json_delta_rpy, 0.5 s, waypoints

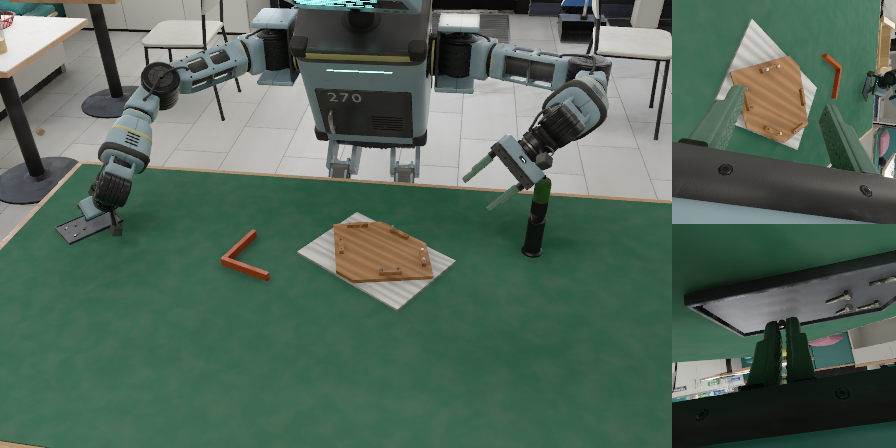R 488 -654 781, -43 -61 -67, 82 -58 0, 6. L 575 317 984, 33 -72 -61, -26 -69 67, 69. Base. Camera 1770 258 1752, -79 -17 -59, -18 98 -4

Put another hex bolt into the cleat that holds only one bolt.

{"right": {"position": {"x": -1.1, "y": 60.8, "z": 30.0}, "rotation": {"roll": 8.2, "pitch": 3.7, "yaw": 4.5}, "grip": 0.00}, "left": {"position": {"x": -0.6, "y": -0.1, "z": 0.6}}, "base": {"forward": 0.0, "left": -0.4, "turn_left": 0.0}}
